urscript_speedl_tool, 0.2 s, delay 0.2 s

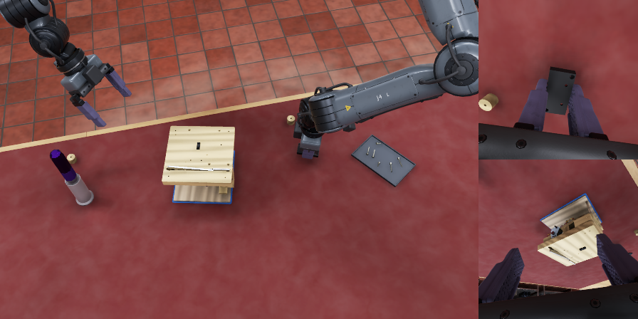R -338 844 709, 46 86 -24, 46 0 89, 94. L 152 1037 706, 1 99 15, -21 15 -97, 29. Base. Camera 1078, -3 84 55, 100 4 0

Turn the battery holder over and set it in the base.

speedl(in_tool([-0.032, -0.001, 0.001, 0.03, -0.15, -0.17]), a=5) # right
rq_move(8) # right
speedl(in_tool([-0.133, 0.021, -0.165, 0.22, -0.76, -0.09]), a=5) # left
rq_move(254) # left
set_base([0.000, 0.000, 0.00])
